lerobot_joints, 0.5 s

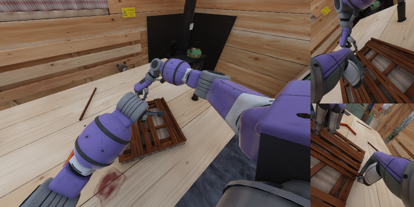R joints 92 45 -63 57 107 -69 -71, 603 -271 56, 1 4 -100, 33 94 4, 1, tips 16 34 124, 16 56 125, 7 45 63, -10 43 56. L joints 76 -4 -66 99 19 -89 42, 442 -188 87, 0 0 -100, -83 56 0, 0, tips 21 -44 80, 17 -48 125, 6 -44 74, -10 -40 66. Torso joints 379. Base. Head -37 45. Camera 167 -49 500, 56 -42 -71, -60 -80 0
{"right_j1.pos": 92.5, "right_j2.pos": 44.8, "right_j3.pos": -62.9, "right_j4.pos": 56.6, "right_j5.pos": 107.4, "right_j6.pos": -69.0, "right_j7.pos": -71.3, "right_grip.pos": 1, "right_thumb_x.pos": 15.9, "right_thumb_y.pos": 34.4, "right_thumb_z.pos": 124.5, "right_index_x.pos": 16.1, "right_index_y.pos": 56.1, "right_index_z.pos": 124.9, "right_middle_x.pos": 6.5, "right_middle_y.pos": 44.6, "right_middle_z.pos": 63.0, "right_ring_x.pos": -9.8, "right_ring_y.pos": 42.6, "right_ring_z.pos": 56.1, "left_j1.pos": 76.2, "left_j2.pos": -3.7, "left_j3.pos": -66.1, "left_j4.pos": 99.0, "left_j5.pos": 19.3, "left_j6.pos": -89.0, "left_j7.pos": 41.7, "left_grip.pos": 0, "left_thumb_x.pos": 21.0, "left_thumb_y.pos": -43.9, "left_thumb_z.pos": 80.3, "left_index_x.pos": 17.2, "left_index_y.pos": -47.7, "left_index_z.pos": 124.5, "left_middle_x.pos": 6.2, "left_middle_y.pos": -43.6, "left_middle_z.pos": 74.4, "left_ring_x.pos": -10.2, "left_ring_y.pos": -40.4, "left_ring_z.pos": 65.9, "t1.pos": 379.0, "forward.pos": 0.0, "left.pos": 0.0, "turn_left.pos": 0.0, "pan.pos": -36.9, "tilt.pos": 45.2}

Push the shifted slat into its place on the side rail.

{"right_j1.pos": 92.9, "right_j2.pos": 44.9, "right_j3.pos": -65.2, "right_j4.pos": 56.5, "right_j5.pos": 108.9, "right_j6.pos": -67.6, "right_j7.pos": -71.8, "right_grip.pos": 0, "right_thumb_x.pos": 16.8, "right_thumb_y.pos": 43.0, "right_thumb_z.pos": 121.6, "right_index_x.pos": 17.4, "right_index_y.pos": 49.0, "right_index_z.pos": 122.5, "right_middle_x.pos": 6.5, "right_middle_y.pos": 44.2, "right_middle_z.pos": 63.5, "right_ring_x.pos": -9.7, "right_ring_y.pos": 42.1, "right_ring_z.pos": 56.2, "left_j1.pos": 76.2, "left_j2.pos": -3.6, "left_j3.pos": -66.1, "left_j4.pos": 98.9, "left_j5.pos": 19.3, "left_j6.pos": -88.9, "left_j7.pos": 41.7, "left_grip.pos": 0, "left_thumb_x.pos": 21.1, "left_thumb_y.pos": -43.9, "left_thumb_z.pos": 80.0, "left_index_x.pos": 16.8, "left_index_y.pos": -47.6, "left_index_z.pos": 124.7, "left_middle_x.pos": 6.2, "left_middle_y.pos": -43.5, "left_middle_z.pos": 73.8, "left_ring_x.pos": -10.2, "left_ring_y.pos": -40.5, "left_ring_z.pos": 65.7, "t1.pos": 379.5, "forward.pos": 0.0, "left.pos": 0.0, "turn_left.pos": 0.0, "pan.pos": -36.8, "tilt.pos": 45.2}
